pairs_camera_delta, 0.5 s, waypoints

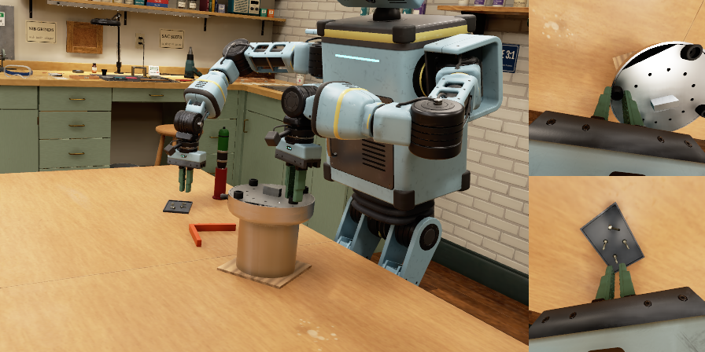R -249 37 1934, -8 97 24, -94 -16 30, 10. L 66 41 1370, -8 97 23, -52 -24 82, 21. Base. Camera 572, 8 -97 -24

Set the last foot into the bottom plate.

R: position x=+0 y=-1 z=+1 rotation rx=+0.1 ry=+0.1 rz=-0.4 | L: position x=-1 y=+8 z=+2 rotation rx=+0.0 ry=+0.0 rz=+0.1 grip=-20 | base forward=+0 left=+0 turn_left=+0.0
